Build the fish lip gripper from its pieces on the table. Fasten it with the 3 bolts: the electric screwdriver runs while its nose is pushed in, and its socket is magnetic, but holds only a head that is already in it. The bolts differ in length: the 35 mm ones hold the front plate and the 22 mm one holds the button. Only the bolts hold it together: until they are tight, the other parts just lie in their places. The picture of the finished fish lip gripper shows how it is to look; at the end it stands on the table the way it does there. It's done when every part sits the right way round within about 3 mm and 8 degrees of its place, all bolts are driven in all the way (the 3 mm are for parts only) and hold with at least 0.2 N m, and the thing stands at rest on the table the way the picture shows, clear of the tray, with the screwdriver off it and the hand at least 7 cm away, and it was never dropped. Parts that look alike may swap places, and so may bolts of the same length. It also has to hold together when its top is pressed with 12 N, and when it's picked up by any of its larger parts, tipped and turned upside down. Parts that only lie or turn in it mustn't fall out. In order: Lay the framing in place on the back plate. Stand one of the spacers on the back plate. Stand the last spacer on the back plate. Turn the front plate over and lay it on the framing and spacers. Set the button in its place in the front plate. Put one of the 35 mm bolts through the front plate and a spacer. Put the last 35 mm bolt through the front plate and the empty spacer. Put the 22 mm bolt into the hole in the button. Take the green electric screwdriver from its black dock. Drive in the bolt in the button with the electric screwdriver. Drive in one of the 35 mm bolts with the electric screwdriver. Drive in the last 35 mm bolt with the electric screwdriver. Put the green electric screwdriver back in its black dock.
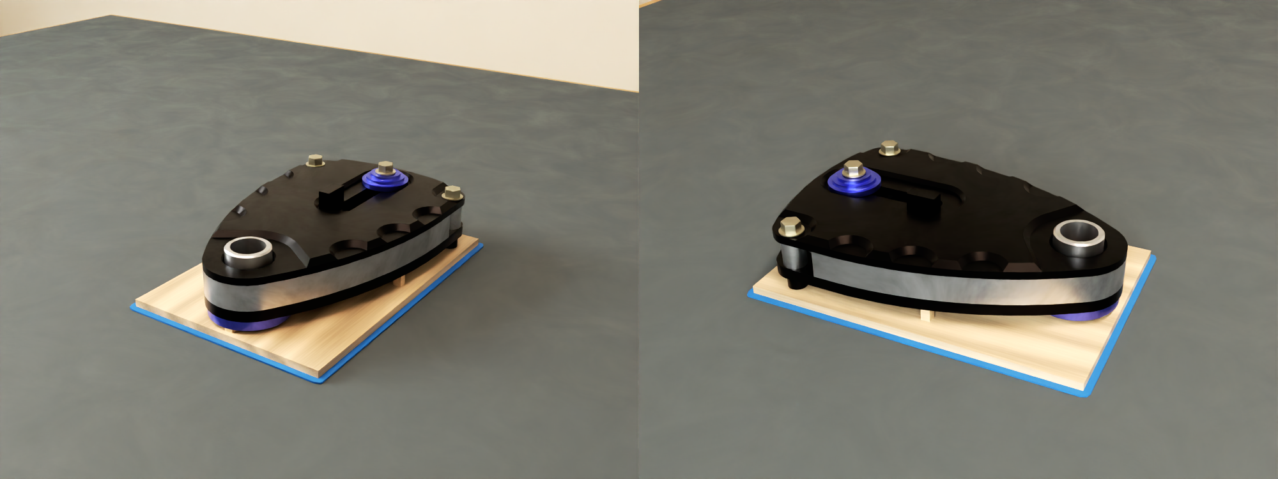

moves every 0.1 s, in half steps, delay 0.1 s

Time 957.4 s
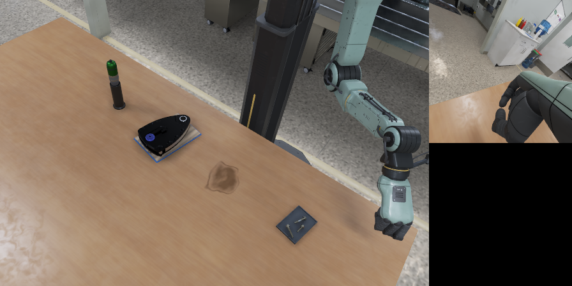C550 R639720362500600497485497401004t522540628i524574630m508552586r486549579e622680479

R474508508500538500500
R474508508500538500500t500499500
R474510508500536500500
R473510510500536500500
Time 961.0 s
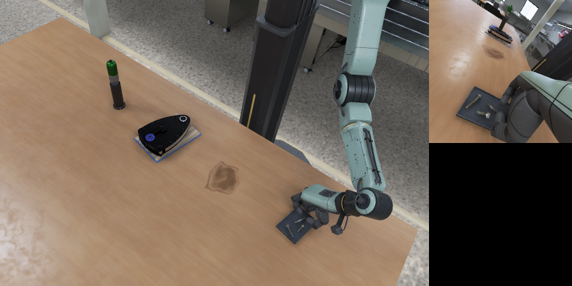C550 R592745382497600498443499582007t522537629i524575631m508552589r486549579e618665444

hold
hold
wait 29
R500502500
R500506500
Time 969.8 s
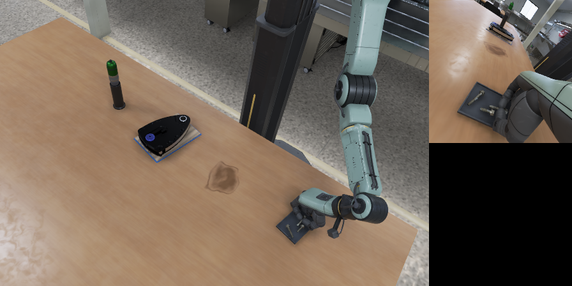C550 R592750382497600498443500582000t522545628i525564630m508554576r486552568e618664443

Rt501505498
hold
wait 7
R501496501
R501490501
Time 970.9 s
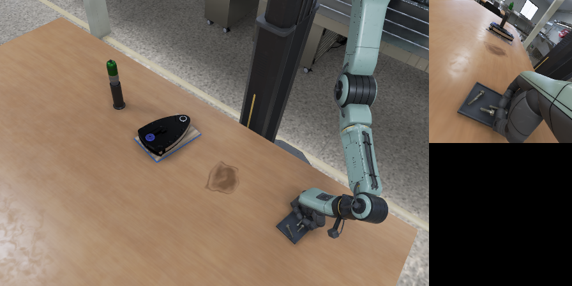C550 R592750382497600498443500582000t522545628i525564630m508554576r486552568e618665443

R499480501499496499500i501495498
R493472501497494497500
R486472503493490493500
R479476504490484487500t501506497
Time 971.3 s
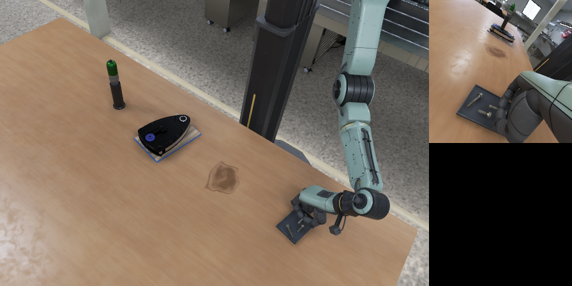C550 R591745382499600496440502580000t522546628i525563630m508554576r486552568e617668449

R473482504487478484500
R469488505485476484500
R467490507483476483500t501505498
R467488507483474483500
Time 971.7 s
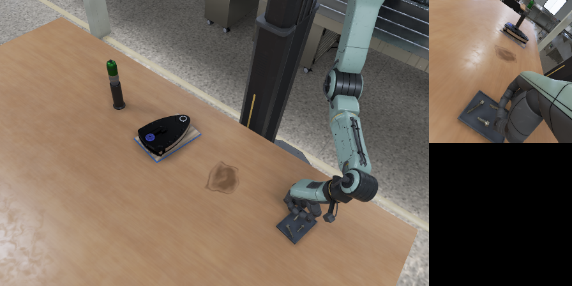C550 R585742383513598487429518568000t523546628i525564631m508554576r486552568e613674461

R466488505485472484500
R466490505486470486500
R466488505486468489500
R466488505487466493500
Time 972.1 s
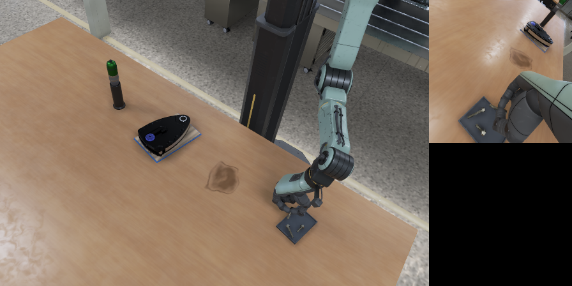C550 R579739383529594481419534548000t523546628i525564631m508554576r486552568e610677470

R466488503489466494500
R465488501489466494500
R463488502490466496500
R466490503490466498500
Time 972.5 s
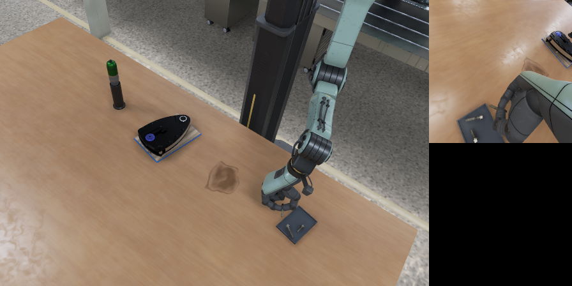C550 R571736384539590482412542522000t523546628i525564631m508554576r486552568e608678474

R469490503490466501500
R469488503490466504500
R469488503490466507500
R469490503490468507500i501494497
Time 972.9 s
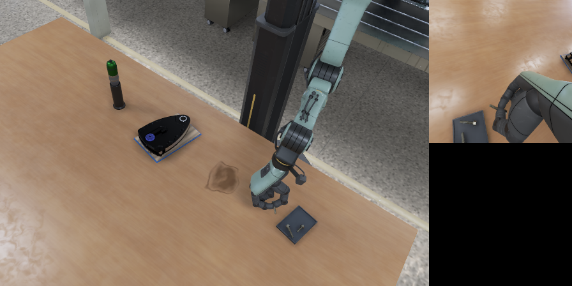C550 R564734384542590486409542495000t523546628i525564631m508554576r486552568e606679477

R469490503490468507500
R470490501491468508500
R472490503490468510500
R470490504490468513500
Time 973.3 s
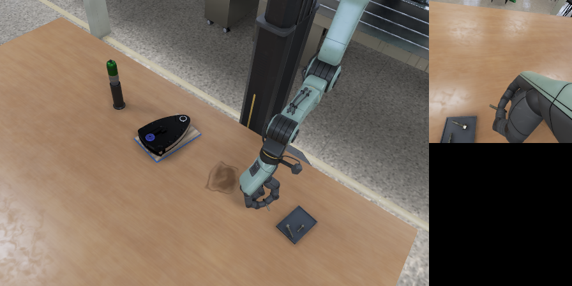C550 R557732384540591491412536469000t523546629i525563631m508554576r486552568e604679478

R470490504490468515500
R473490501490468515500
R472490503491468517500
R472490503491470517500
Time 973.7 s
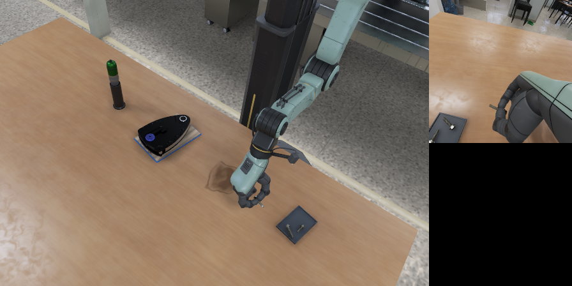C550 R550730384532594493420523445000t523546629i525563631m508554576r486552568e603679480

R473490504490470518500
R473490504491470520500
R473490504493472521500
R473490504493474524500
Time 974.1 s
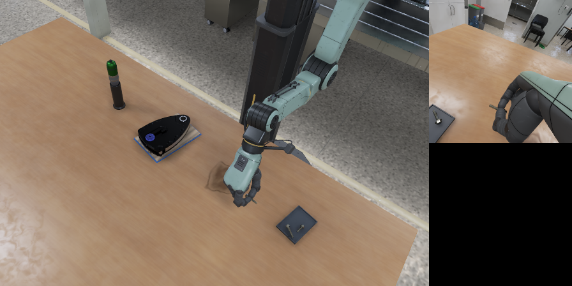C550 R543727384520598493433508426000t523546629i525563631m508554576r486552568e602679482

R473492504493474524500
R475492503493472524500
R476492504493474524500
R476494504494476523500
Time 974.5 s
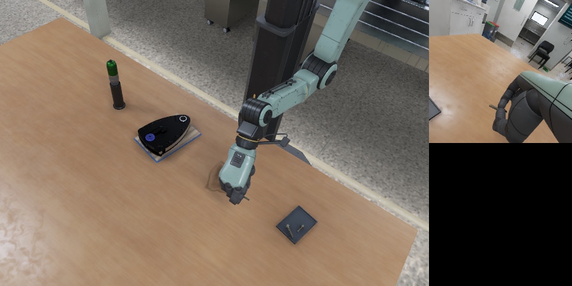C550 R537726384505599490448495415000t523546629i525563631m508554576r486552568e602679483

R474494505496478524500
R473494504496478527500
R474494505495478530500
R473494507495478530500
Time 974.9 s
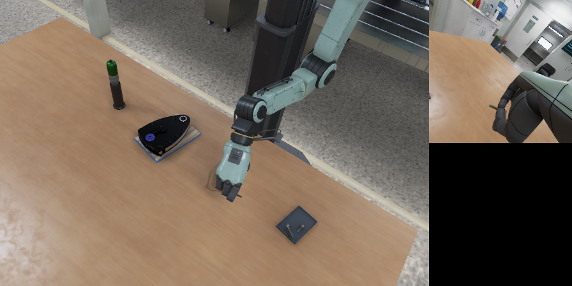C550 R529724385486598485469481407000t523546629i525563631m508554576r486552568e602680485

R472496505497478531500
R472496505497480531500
R473496504497482531500
R473496504498482533500
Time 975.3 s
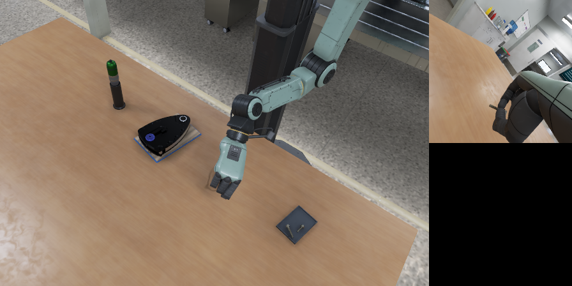C550 R522722385467592478490474404000t523546629i525563631m508554576r486552568e603680487

R473496504501484533500
R472496505501484533500
R472496505500484534500
R472498505501486533500
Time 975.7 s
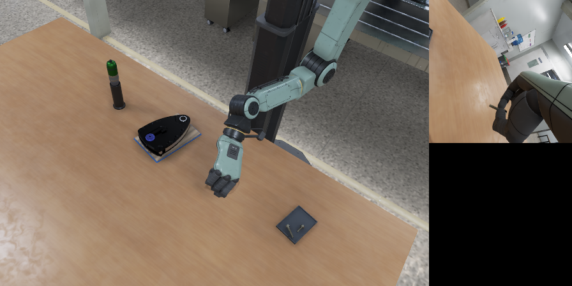C550 R515720386448581472509473404000t523546629i525563631m508554576r486552568e603680488

R473498504503488531500
R473498504504488533500i501494496
R472500505505490534500
R472500505504490535500
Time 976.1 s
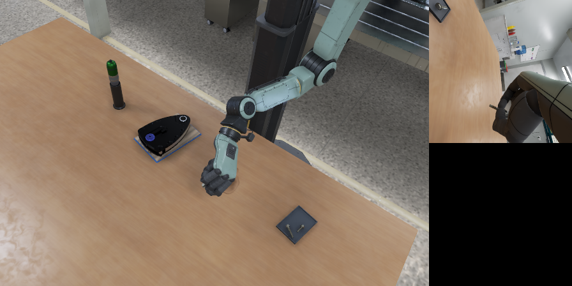C550 R509719386432566468525480405000t523546629i525563631m508554576r486552568e603680488

R473500504504490533500
R476500504505492528500
R480500503504494521500
R487500501503496514500
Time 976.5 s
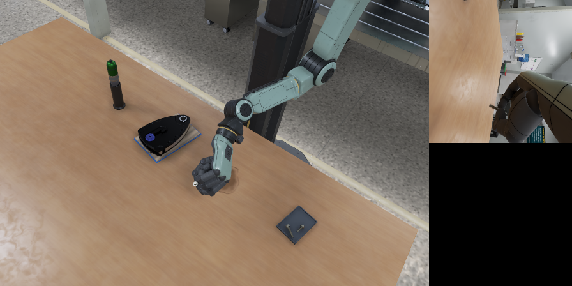C550 R502718387421550465535490407000t523546629i525563631m508554576r486552568e602680488

hold
hold
R501500501
hold
